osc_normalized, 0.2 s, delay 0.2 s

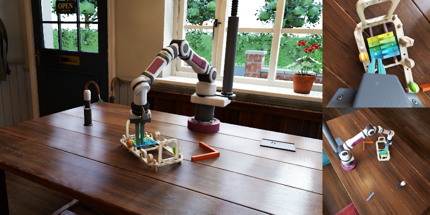R 463 -103 52, -19 -12 -98, -64 77 3, 6. Camera 1375 488 471, -85 -46 -24, -49 87 3

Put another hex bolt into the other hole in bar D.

[0.000, 0.000, -0.004, 0.000, 0.000, 0.000, 1.00]
